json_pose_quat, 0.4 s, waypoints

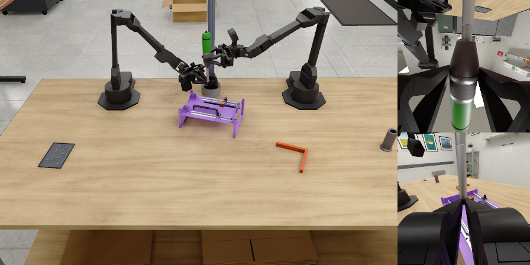R 175 -28 166, 68 72 -12, 73 -69 0, 1. L 184 -31 291, 24 -97 -1, 97 24 1, 36. Camera 1519 -42 956, -78 -1 -63, -1 100 -1
{"right": {"position": [0.175, -0.028, 0.166], "rotation": [0.263, -0.688, -0.295, -0.608], "gripper": 0.001}, "left": {"position": [0.184, -0.031, 0.291], "rotation": [0.556, 0.441, 0.555, -0.433], "gripper": 0.036}}

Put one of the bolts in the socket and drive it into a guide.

{"right": {"rotation": [0.262, -0.689, -0.296, -0.608], "gripper": 0.016}, "left": {"rotation": [0.556, 0.441, 0.556, -0.433], "gripper": 0.026}}
